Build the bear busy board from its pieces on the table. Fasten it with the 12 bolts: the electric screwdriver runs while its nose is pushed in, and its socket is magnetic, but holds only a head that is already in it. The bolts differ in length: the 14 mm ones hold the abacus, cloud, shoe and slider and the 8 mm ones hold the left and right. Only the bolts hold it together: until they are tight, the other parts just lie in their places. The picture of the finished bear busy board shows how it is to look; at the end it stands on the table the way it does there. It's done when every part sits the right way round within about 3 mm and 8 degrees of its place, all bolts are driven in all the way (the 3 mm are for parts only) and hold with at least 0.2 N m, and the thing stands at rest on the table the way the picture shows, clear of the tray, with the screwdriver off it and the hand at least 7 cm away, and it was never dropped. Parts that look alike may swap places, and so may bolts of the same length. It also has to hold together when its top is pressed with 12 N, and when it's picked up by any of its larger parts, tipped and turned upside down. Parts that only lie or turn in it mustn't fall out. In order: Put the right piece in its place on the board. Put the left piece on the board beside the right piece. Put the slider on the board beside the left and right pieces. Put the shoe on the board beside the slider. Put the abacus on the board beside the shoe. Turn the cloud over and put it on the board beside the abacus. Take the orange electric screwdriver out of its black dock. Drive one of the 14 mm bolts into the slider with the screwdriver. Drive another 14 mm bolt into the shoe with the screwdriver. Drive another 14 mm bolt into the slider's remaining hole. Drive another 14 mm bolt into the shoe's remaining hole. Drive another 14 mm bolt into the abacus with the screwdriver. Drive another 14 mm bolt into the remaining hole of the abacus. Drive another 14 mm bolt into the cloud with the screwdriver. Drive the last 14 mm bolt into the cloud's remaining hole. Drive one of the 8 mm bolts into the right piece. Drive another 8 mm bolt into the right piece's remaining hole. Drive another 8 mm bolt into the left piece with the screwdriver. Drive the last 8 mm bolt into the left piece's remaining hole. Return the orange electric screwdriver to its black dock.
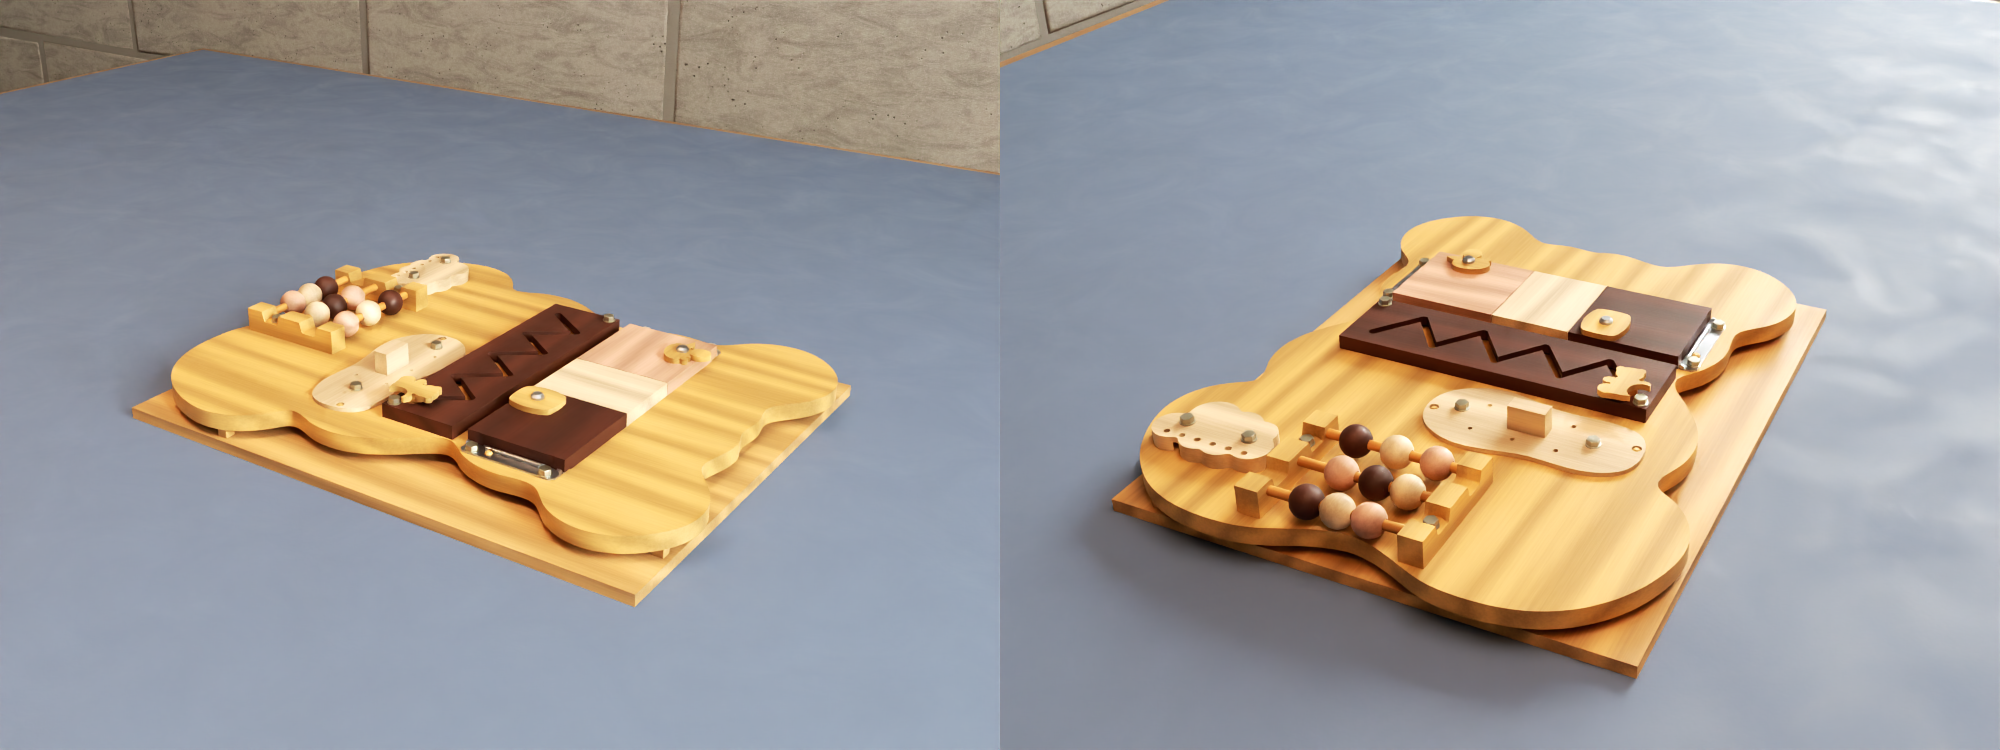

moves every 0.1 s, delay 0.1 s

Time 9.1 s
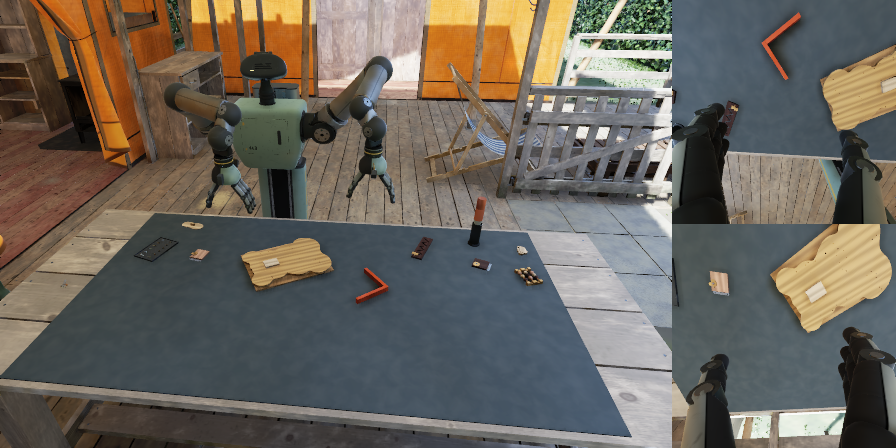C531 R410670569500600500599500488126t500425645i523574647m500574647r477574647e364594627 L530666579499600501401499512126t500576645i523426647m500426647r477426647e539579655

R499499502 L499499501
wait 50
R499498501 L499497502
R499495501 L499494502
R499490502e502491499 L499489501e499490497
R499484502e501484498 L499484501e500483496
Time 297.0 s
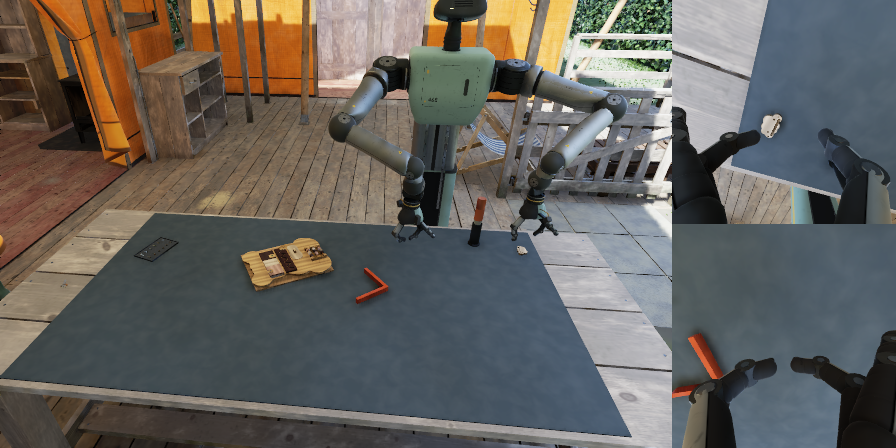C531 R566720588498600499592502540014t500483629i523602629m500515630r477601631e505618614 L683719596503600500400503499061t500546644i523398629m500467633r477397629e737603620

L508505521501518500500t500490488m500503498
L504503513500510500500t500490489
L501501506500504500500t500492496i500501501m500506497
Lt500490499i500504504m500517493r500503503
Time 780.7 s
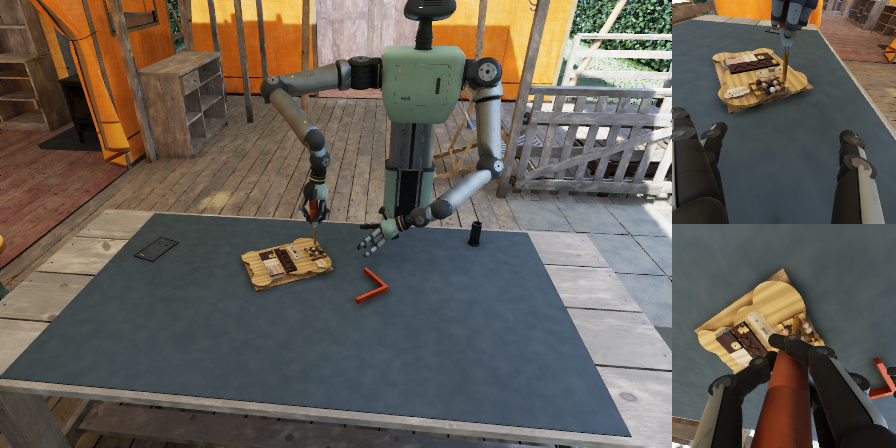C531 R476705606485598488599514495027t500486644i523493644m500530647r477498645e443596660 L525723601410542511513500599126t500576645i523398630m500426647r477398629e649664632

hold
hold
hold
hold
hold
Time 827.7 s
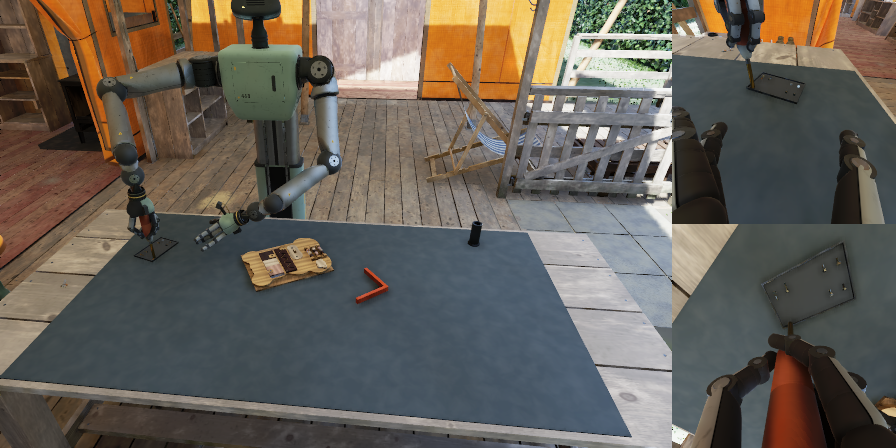C531 R321713593498600495572505569026t500485644i523492643m500528648r477498645e297595650 L371723613410542509510500600126t500576645i523398630m500426647r477398629e494664648

R504499500499503499500
hold
hold
hold
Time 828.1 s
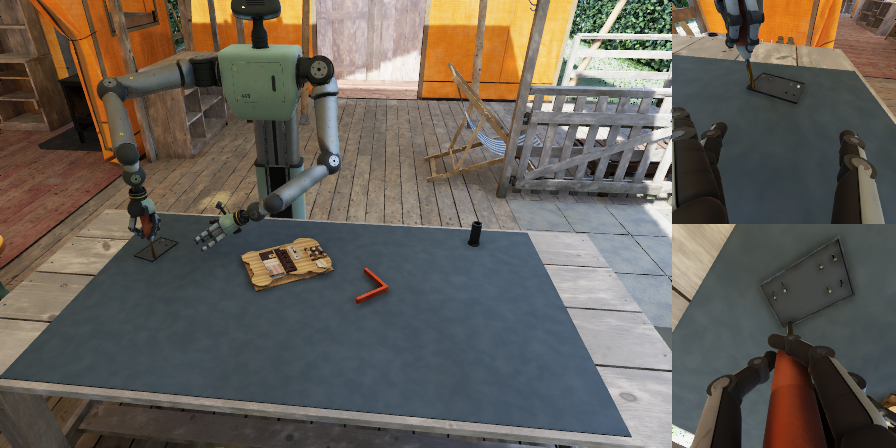C531 R321713593497600495574505567026t500485644i523492643m500528648r477498645e297595649 L371723613410542509510500600126t500576645i523398630m500426647r477398629e494664648

hold
hold
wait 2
R504500499499499498500
R504499499498497497500
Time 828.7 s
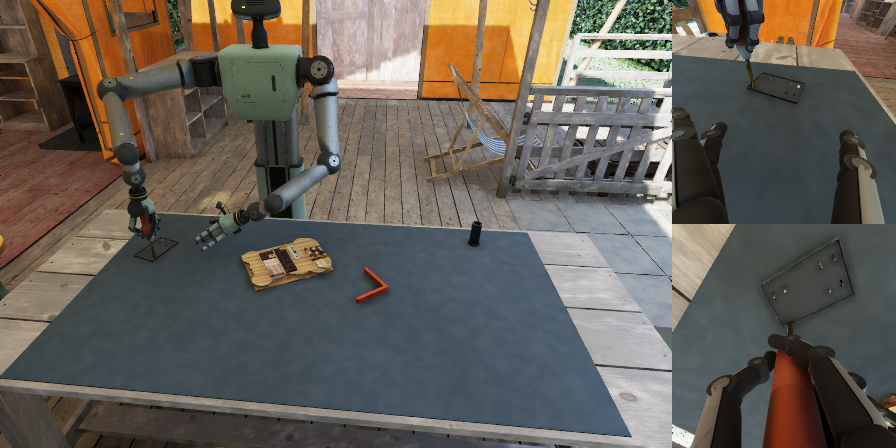C531 R321713593497600495573505568026t500485644i523492643m500528648r477498645e298595649 L371723613410542509510500600126t500576645i523398630m500426647r477398629e494664648

R504499499498493497500
R504499498498489497500
R505496498499488497500
R505493498499489497500i500499500
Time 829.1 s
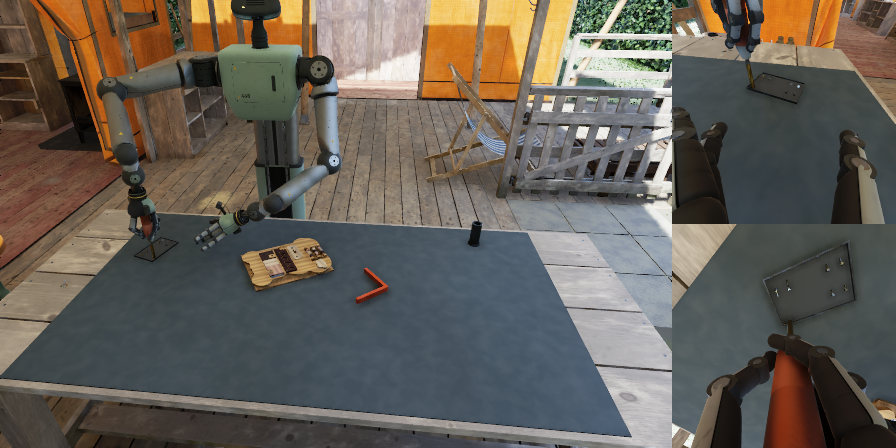C531 R322713593500600495563504578026t500485644i523492643m500529648r477498645e297594650 L371723613410542509510500600126t500576645i523398630m500426647r477398629e494665648

R505491497498491498500
R502490499499495499500
R502489499499498499500
R502490499i500498499
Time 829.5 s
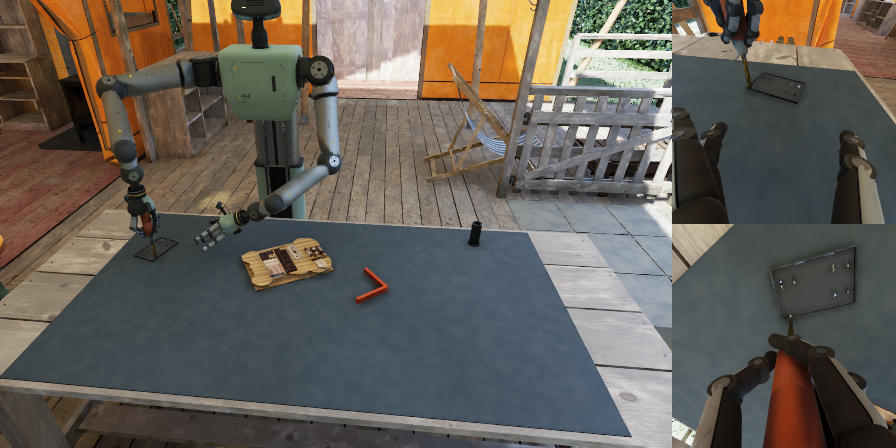C531 R323709591502600493555504583026t500485644i523493644m500529648r477499646e296592651 L372723612410542509510500600126t500576645i523398630m500426647r477398629e494665648

R502493499
hold
hold
hold
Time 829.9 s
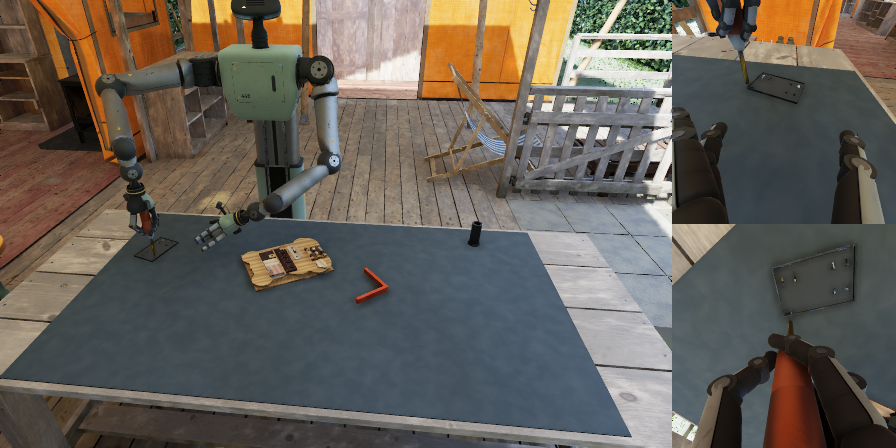C531 R323708591502600493555504583026t500485644i523492644m500529648r477499646e296592651 L371723612410542509510500600126t500576645i523398630m500426647r477398629e494665648

hold
hold
hold
hold
Rr500497499
hold
hold
hold
R501498501
hold
hold
Rr500497498
hold
hold
hold
hold
hold
hold
Rr500498499
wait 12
R501497503500504500500
R501496506498510499500
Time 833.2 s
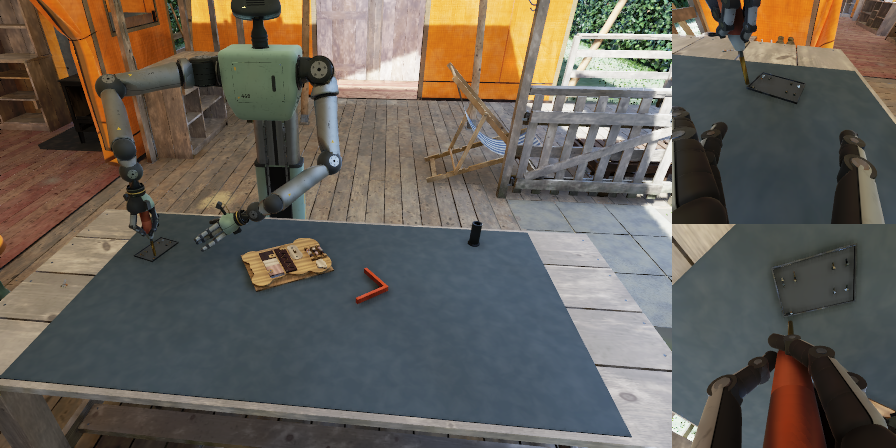C531 R323708591502600493556504583026t500485644i523492644m500529648r477499645e296592651 L371723612410542509510500600126t500576645i523398630m500426647r477398629e494665648

R501495510495521498500
R501494514493532497500e487502522
R502494516492539495500
R503494516491541493500
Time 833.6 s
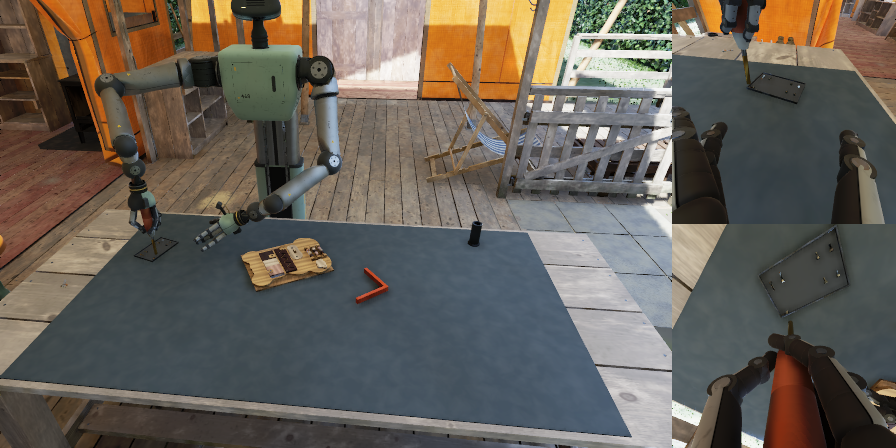C531 R323707595502599484583507556026t500485644i523492644m500529648r477499645e290593662 L371723613410542509510500600126t500576645i523398630m500426647r477398629e495666648

R504495517490543491500
R504497518489544490500t500523488e489504531
R503498518489544488500
R503498519488544485500
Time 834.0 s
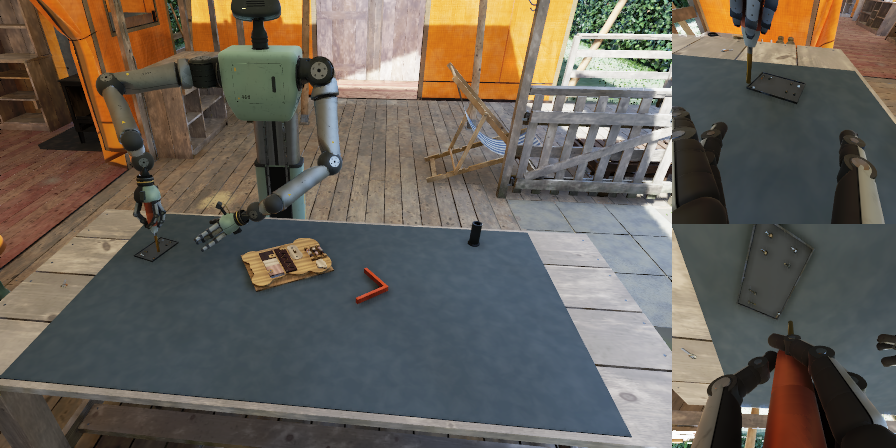C531 R325706602499595468600498493026t500485644i523492644m500529648r477499645e285595676 L371723613410542509510500600126t500576645i523398630m500426647r477398629e494665648

R503500519488544483500
R503501518488543481500
R503503517488540480500
R503504517488538480500
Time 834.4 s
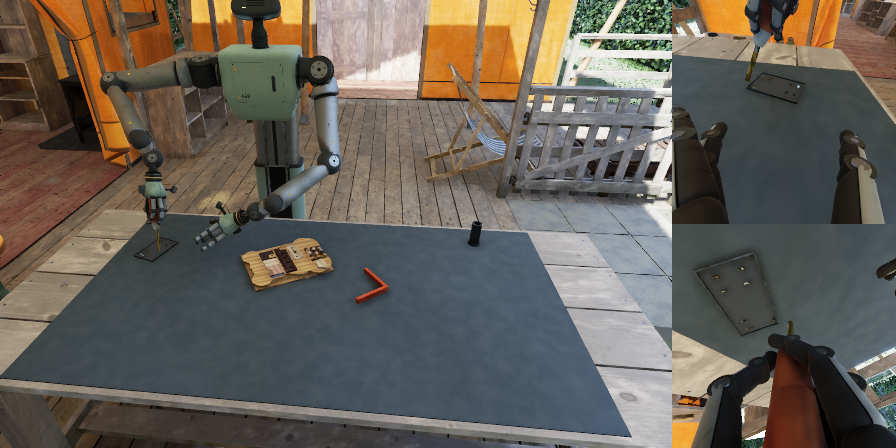C531 R325706609497588453570468436026t500485644i523492644m500529648r477498645e283597689 L371723613410542509510500600126t500576645i523398630m500426647r477398629e494665648

R503504516487537478500
R503506517486537476500
R503508518486537474500i500498499
R504510518486536472500e503515493
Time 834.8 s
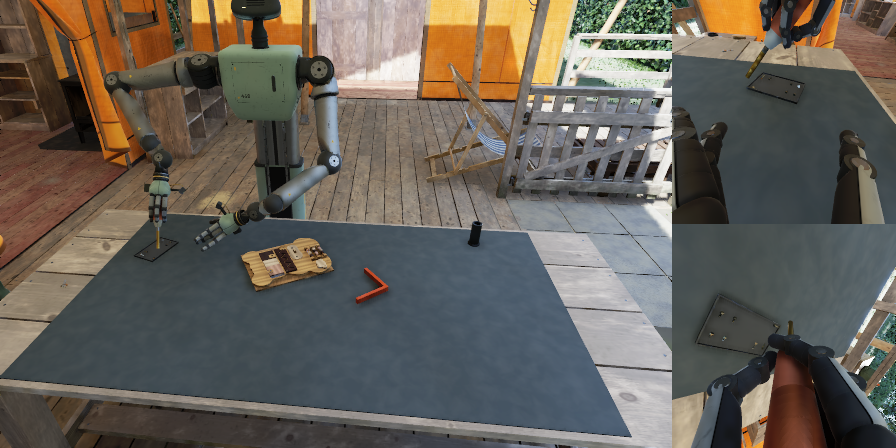C531 R326709616494579439510439421026t500485644i523492644m500529648r477498645e283600694 L371723613410542509510500600126t500576645i523398630m500426647r477398629e494665648

R504511517485534470500
R503512515485533469500
R503514517485532468500
R504513517484530467500
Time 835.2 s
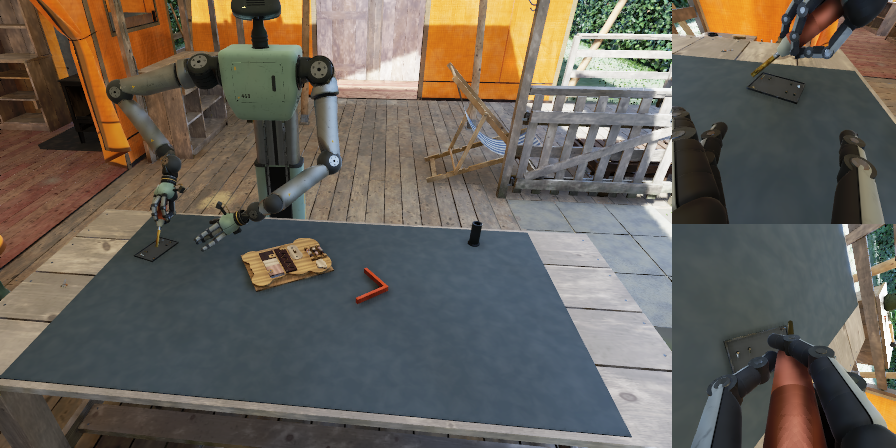C531 R327715622492567426443436448026t500485644i523492644m500529648r477498645e286611690 L371723612410542509510500600126t500576645i523398630m500426647r477398629e494665648

R504513517485528467500
R505514516486525468500e515539509
R504515514487521473500e514536518
R502516512490516478500e514530518
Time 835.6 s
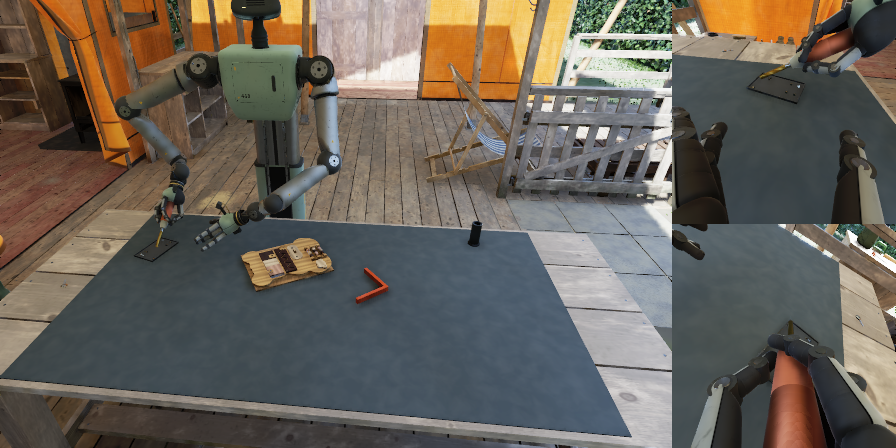C531 R328722629490554416406468491026t500485644i523492644m500529648r477498645e292627692 L371723612410542509510500600126t500576645i523398630m500426647r477398629e494665648

R501513507493510485500
R500508503497505493500e506511508
R500503501
R501500501
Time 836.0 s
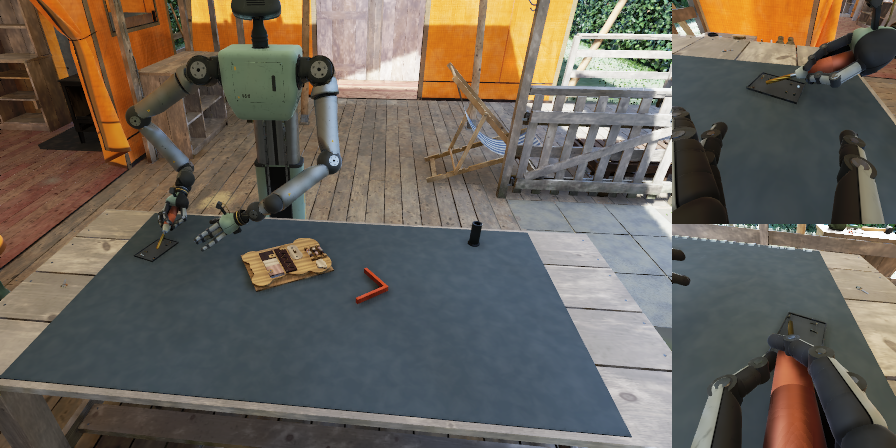C531 R328727631488548413401486506026t500486644i523492644m500529648r477498645e295633696 L371723613410542509510500600126t500576645i523398630m500426647r477398629e494665647

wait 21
Rr500498500
hold
hold
Rr500498499
hold
Rr500497498
hold
Rr500498499
hold
hold
hold
hold
R501500499
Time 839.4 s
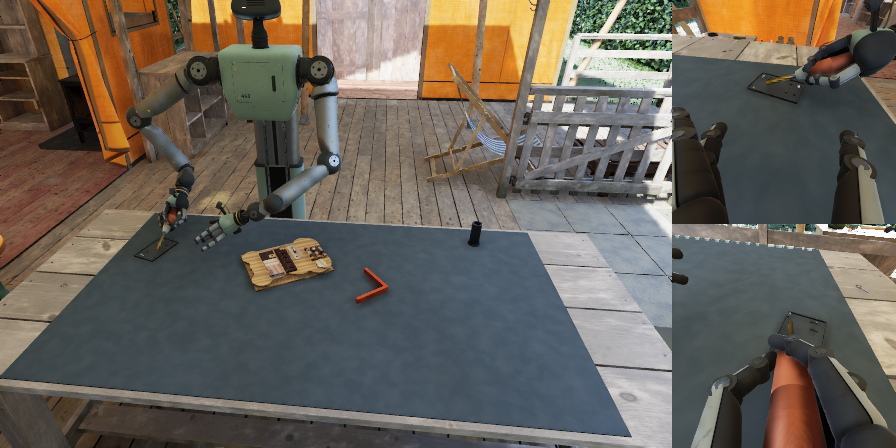C531 R328727631488549413401486505026t500485644i523492644m500529648r477498645e295633696 L371723613410542509510500600126t500576645i523398630m500426647r477398629e494665647

R501501497
R501502493
R500503489
R500504490
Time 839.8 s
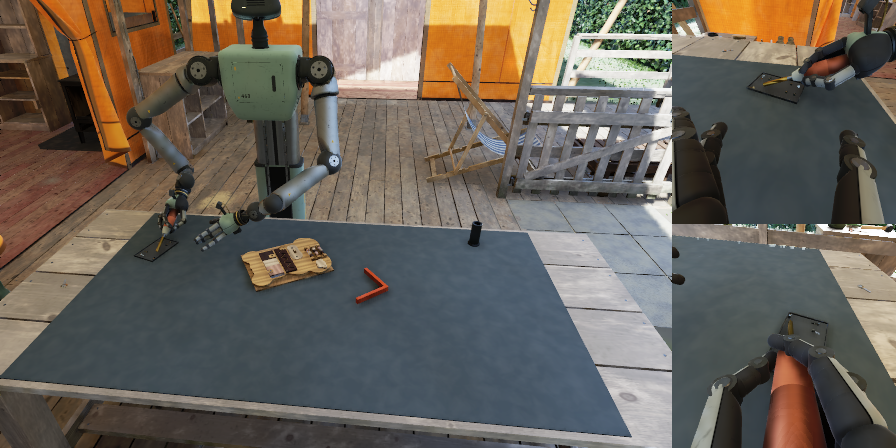C531 R328729628488548413401486505026t500485644i523492644m500529648r477498645e295634695 L371723613410542509510500600126t500576645i523398630m500426647r477398629e494665647

R501504494500501500500
R502504497
R502504498
R502502497
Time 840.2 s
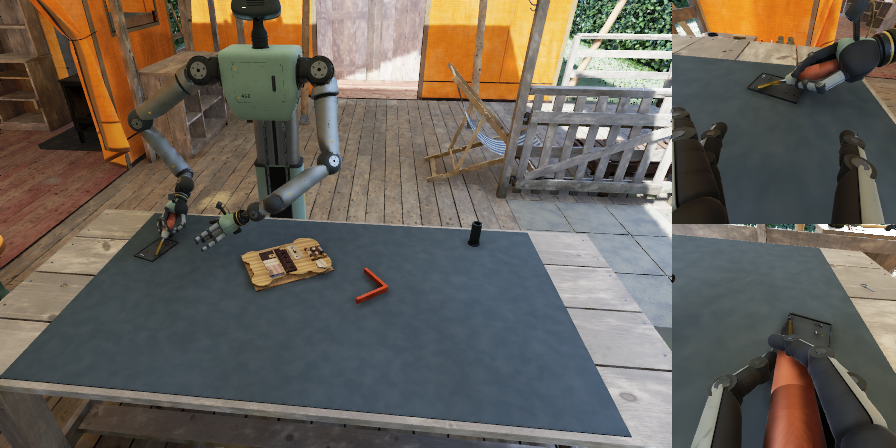C531 R328731625488548413401486506026t500486644i523492644m500529648r477498645e297636694 L371723613410542509510500600126t500576645i523398630m500426647r477398629e494665647

R502501497
R502500496
R503499497
R502499498
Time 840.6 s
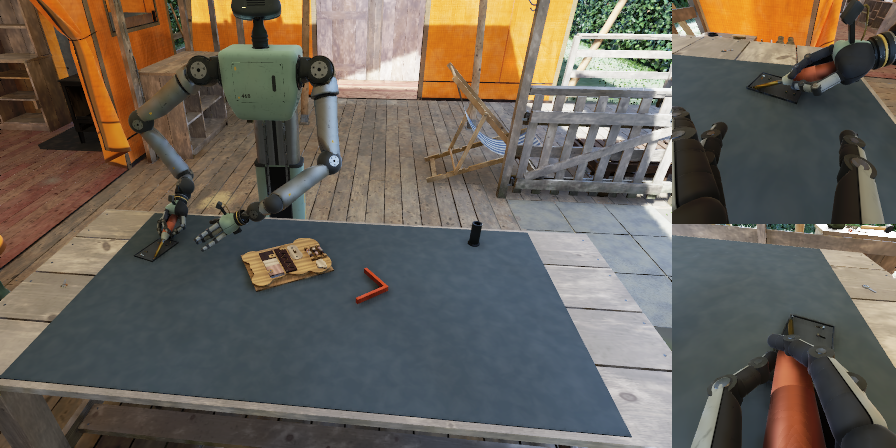C531 R329732623487548413401486507026t500486644i523492644m500529648r477498645e297637693 L371723613410542509510500600126t500576645i523398630m500426647r477398629e494665647

R501499499
R501499499
R501499500
Ri500499499
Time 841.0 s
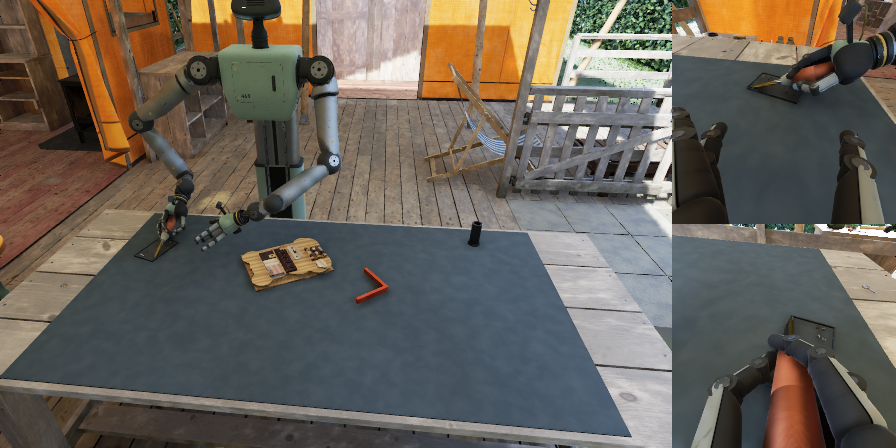C531 R328732623487548413401486507026t500486644i523492643m500529648r477499645e297637693 L371723613410542509510500600126t500576645i523398630m500426647r477398629e494665647

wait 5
R501499500r500497499
hold
hold
R501500500502497504500
R501500500503494510500
R501500501503493515500
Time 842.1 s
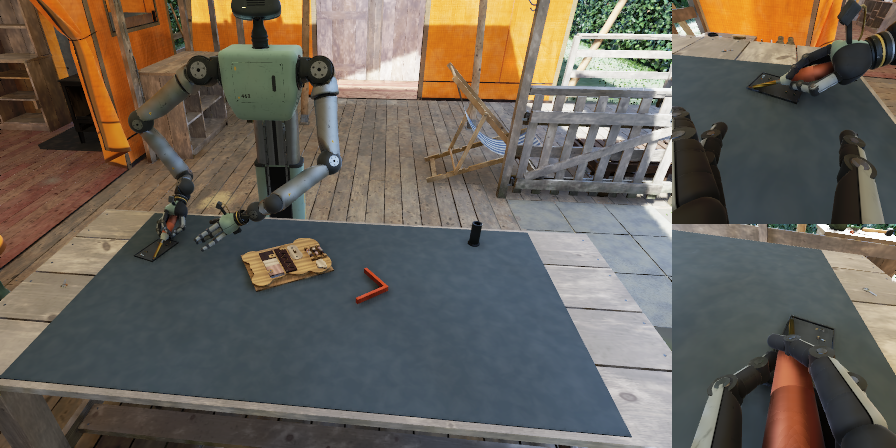C531 R328732623487548413402479503026t500486644i523492643m500529648r477499646e297637693 L371723613410542509510500600126t500576645i523398630m500426647r477398629e494665647

R501501501504492516500
R501501501504492516500r500497498
R501500500503492517500
R501500500503492516500i500500501
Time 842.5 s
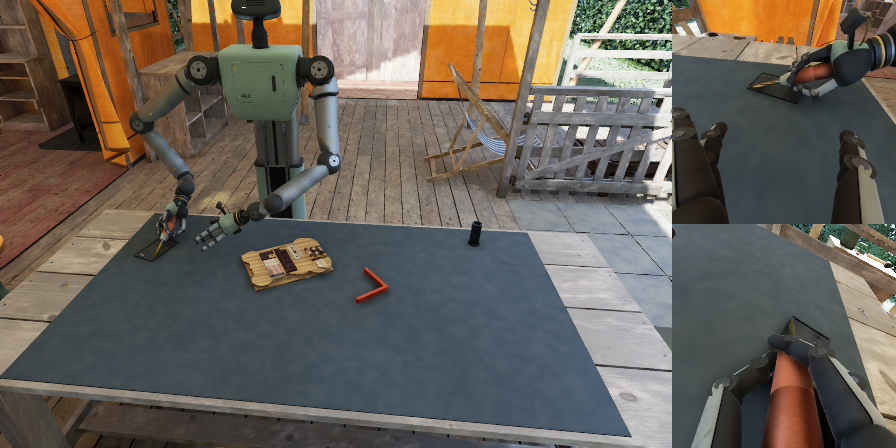C531 R328733623484548414412454490026t500486644i523492643m500529647r477498645e298638692 L371723613410542509510500600126t500576645i523398630m500426647r477398629e494665647

R500500501504492516500r500497499
R500500500504492516500
R501500500504492516500i500499499
R501500500503492516500
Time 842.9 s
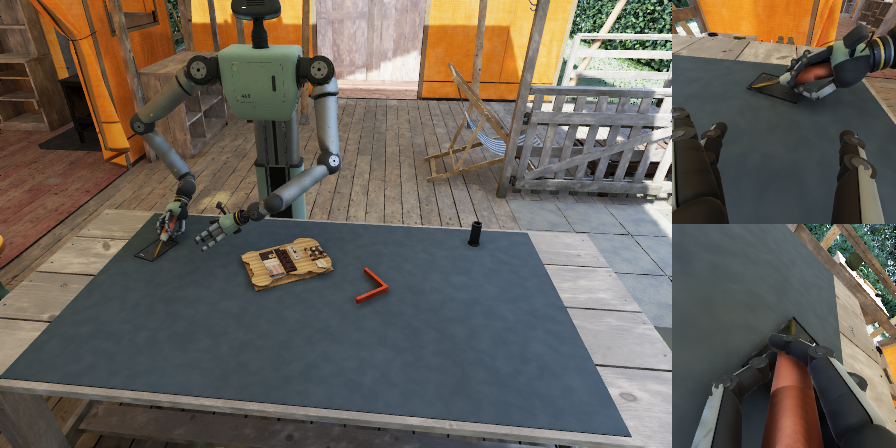C531 R328733623482548414427435478026t500486644i523492644m500529647r477498645e299639692 L371723613410542509510500600126t500576645i523398630m500426647r477398629e494665647

R501500500503492516500
R500500500504492517500
R500499500504492516500
R500499500503492516500
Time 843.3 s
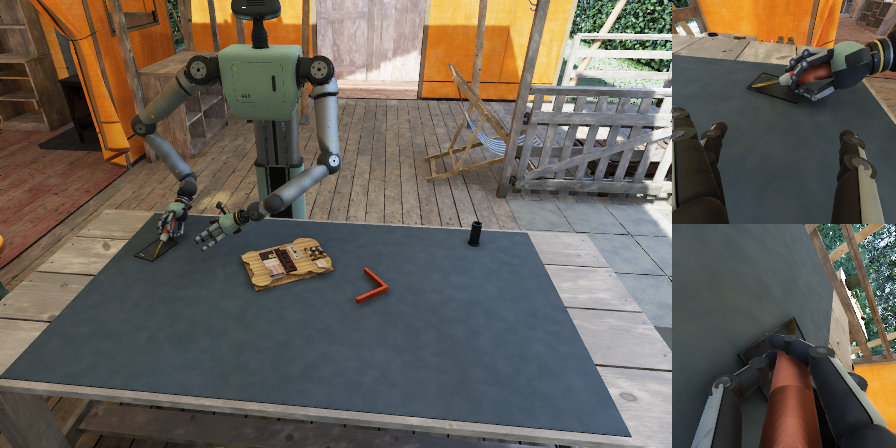C531 R327733623480547414449420468026t500486644i523492643m500529647r477498645e300640691 L371723613410542509510500600126t500576645i523398630m500426647r477398629e494665647

R500500500503492516500
hold
R502499499500501495500
R503499499499506486500
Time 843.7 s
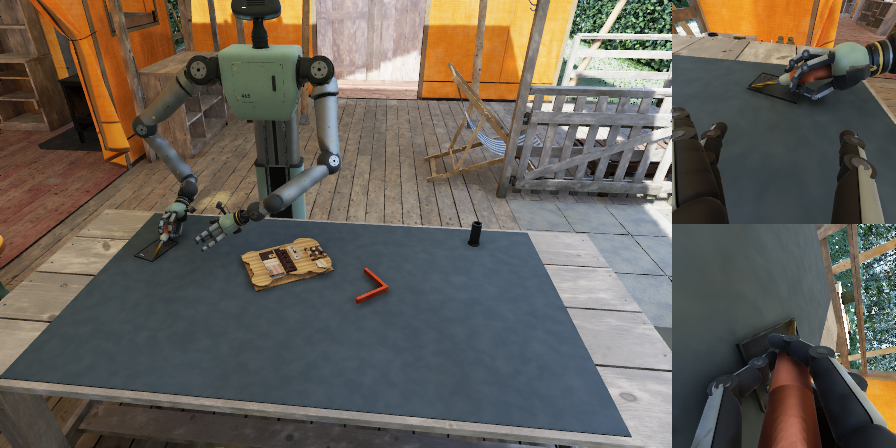C531 R327733623479546414460416465026t500486644i523492643m500529647r477498645e300641691 L371723613410542509510500600126t500576645i523398630m500426647r477398629e494665647

R502498499498507483500
R502498499498507482500
R502498499498507482500
R502498499498508482500
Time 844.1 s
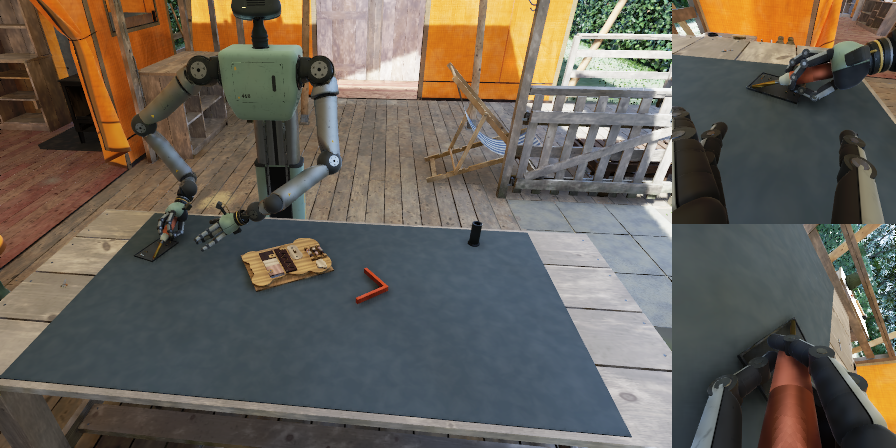C531 R328733623481548414436427474026t500486644i523492643m500529647r477498645e299640693 L371723613410542509510500600126t500576645i523398630m500426647r477398629e494665647

R501498499498508482500
R501498499497507482500
R501498499497507483500
R501498499498508483500
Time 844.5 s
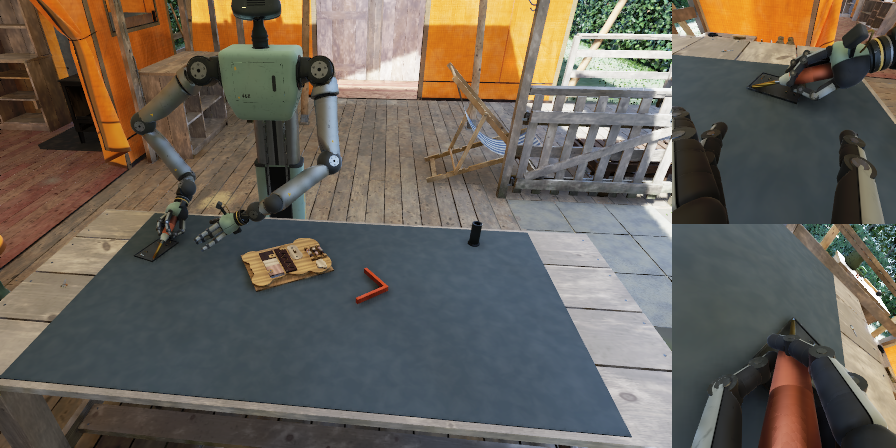C531 R328733622483548414418445485026t500486644i523492643m500529647r477498645e299639694 L371723613410542509510500600126t500576645i523398630m500426647r477398629e494665647

R501498499498508482500i500501500
R501498499498507482500
R500498499498507482500i500501501
R500498499498508483500
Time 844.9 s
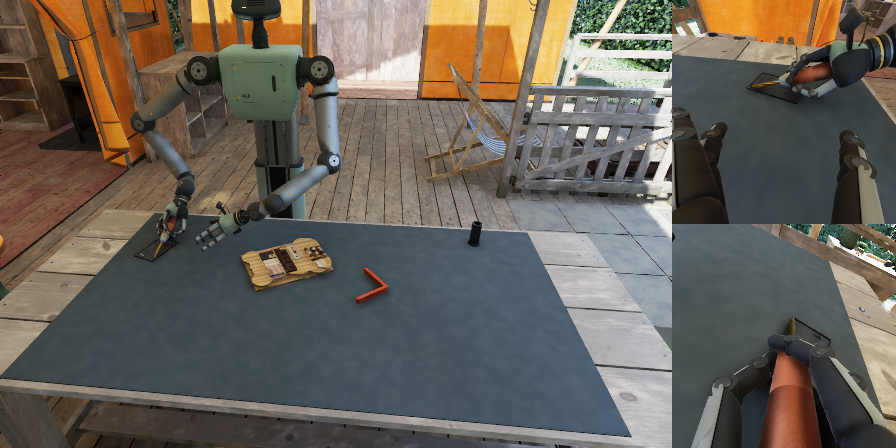C531 R328732622486548413405468497026t500486644i523492643m500529647r477498645e298638696 L371723613410542509510500600126t500576645i523398630m500426647r477398629e494665647

R501498499499508483500
R501499499499506486500
R500499500500503493500
hold
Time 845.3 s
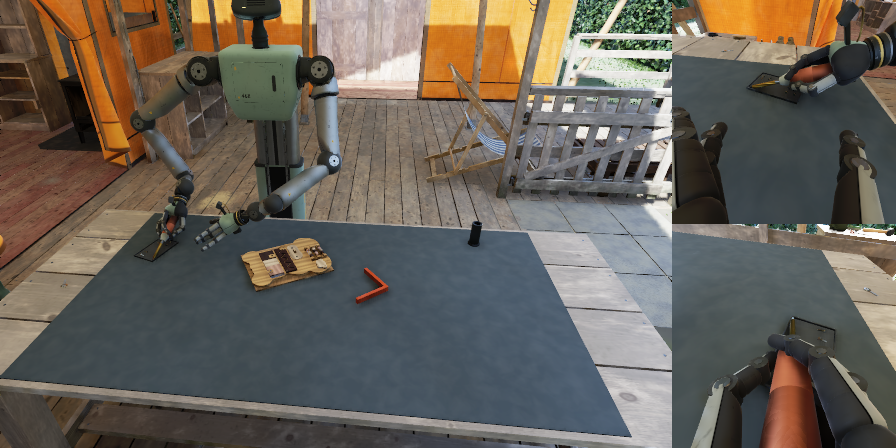C531 R329732622488548413401485506026t500486644i523492644m500529647r477498645e297637697 L371723613410542509510500600126t500576645i523398630m500426647r477398629e494665647

hold
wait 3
Re520513587
hold
R494497502501500500500
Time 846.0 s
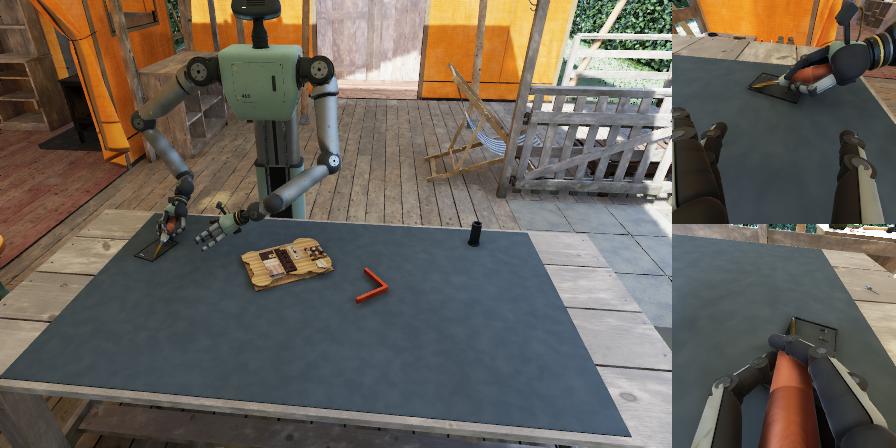C531 R331733621488548413401487506027t500487644i523492644m500531647r477498645e300641707 L371723613410542509510500600126t500576645i523398630m500426647r477398629e494665647

Rt500521489i500499500
hold
Ri500501500
Rt500523488
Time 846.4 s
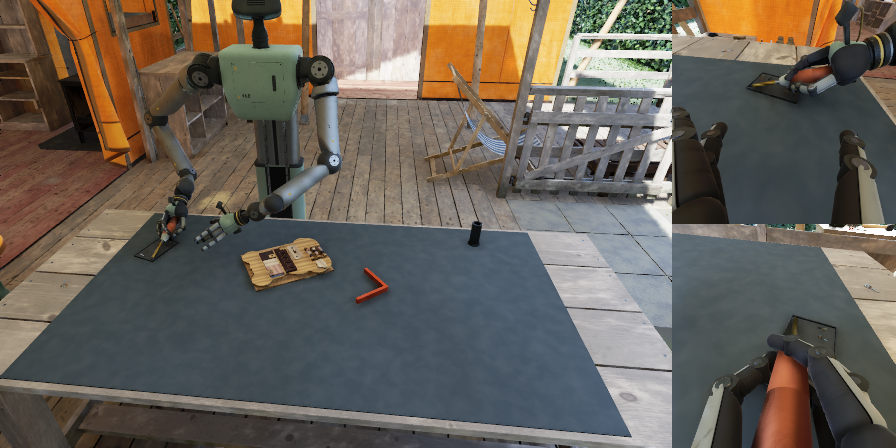C531 R329732622488549413401486506026t500486644i523491644m500529646r477498645e302640719 L372723613410542509510500600126t500576645i523398630m500426647r477398629e494664647

hold
hold
hold
R500499499
hold
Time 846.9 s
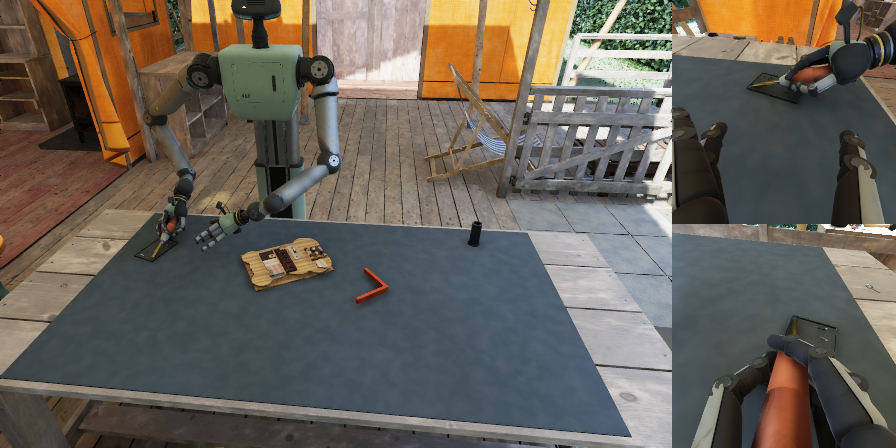C531 R329732622489549413401486505026t500486644i523491643m500530646r477498645e302640719 L371723613410542509510500600126t500576645i523398630m500426647r477398629e494664647

R500497500i500502501
R500496501
R500494503501501499500
R500491505501500500500
R499486506502499502500
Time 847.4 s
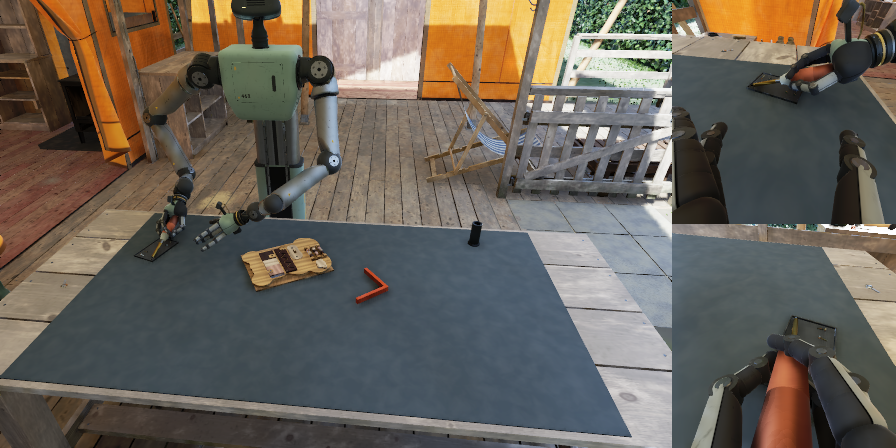C531 R329731623489549414401487506026t500486644i523492643m500530646r477498645e301638719 L371723612410542509510500600126t500576645i523398630m500426647r477398629e494665647

R499481504504497506500r500497498
R497479497509491514500
R497480491514485522500
R496481487517480526500r500498499
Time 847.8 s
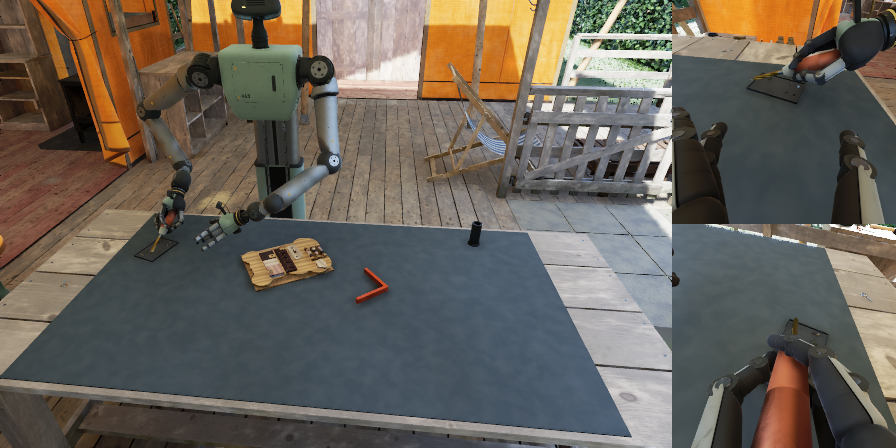C531 R327723623489556418404472494026t500486644i523492643m500530646r477497645e293628715 L371723613410542509510500600126t500576645i523398630m500426647r477398629e494665647

R496483485519477527500
R496483484520474528500
R496483484520472527500
R495482485519471524500t500523487
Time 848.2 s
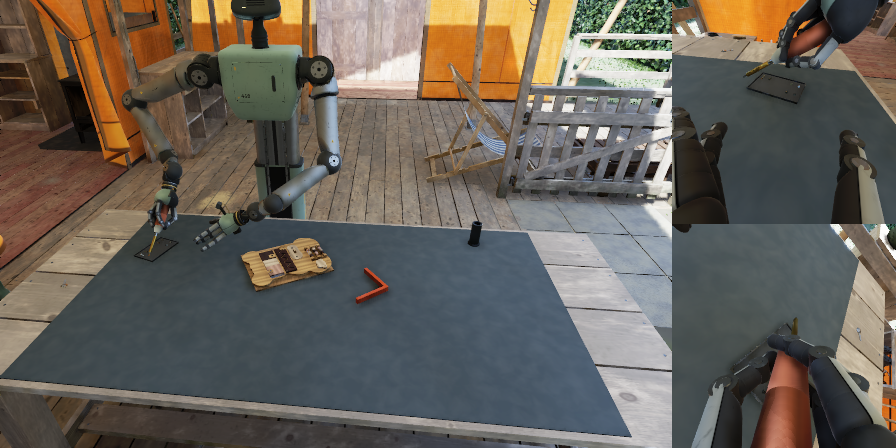C531 R325717616489574433433445450026t500486644i523492643m500530646r477497645e287615706 L371723612410542509510500600126t500576645i523398630m500426647r477398629e494665647

R495482486519471521500
R494482485519471520500
R494483484519470518500
R494484484520467516500
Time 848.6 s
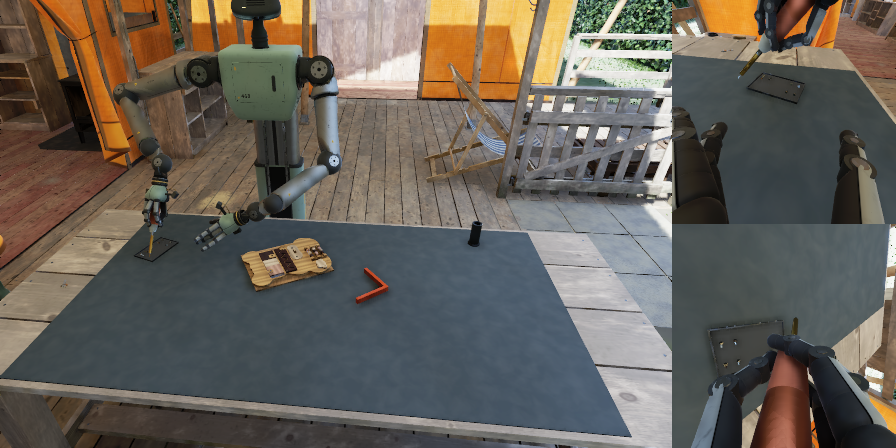C531 R322710609488586451482450415026t500486644i523492643m500530646r477497645e286613697 L371723613410542509510500600126t500576645i523398630m500426647r477398629e494665648

R494483482521464515500
R495482481522463513500
R497482481521462510500e516516450
R499484484518466507500e513503453
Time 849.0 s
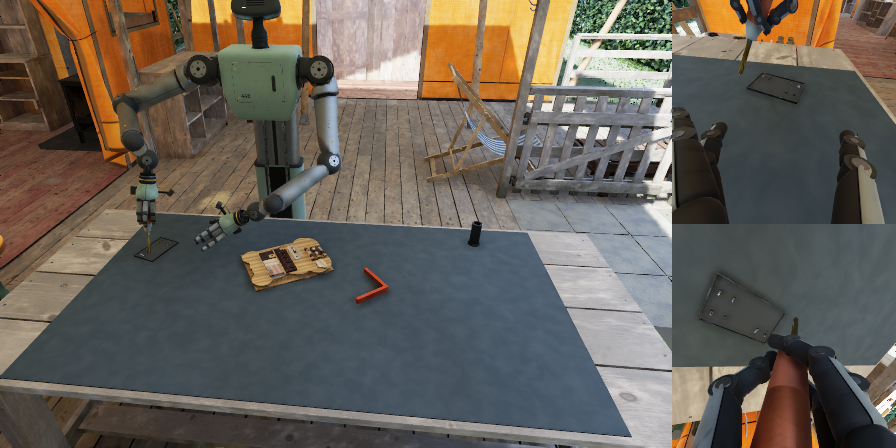C531 R319704602489596474540480410026t500486644i523492643m500530647r477497645e290621681 L371723613410542509510500600126t500576645i523398630m500426647r477398629e494665648

R499487488515472504500e510492459
R499489491513477503500e507483463
R499491493510481502500e505479468
R499492494508485501500e504480475
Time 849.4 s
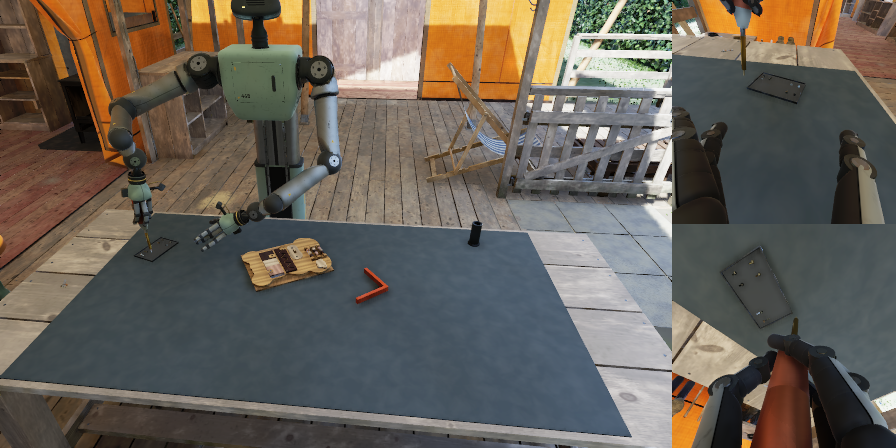C531 R317699597491599491574501433026t500486644i523492643m500530647r477497645e293614665 L371723612410542509510500600126t500576645i523398630m500426647r477398629e494665648

R500494497505492501500
hold
hold
R502498501499500500500
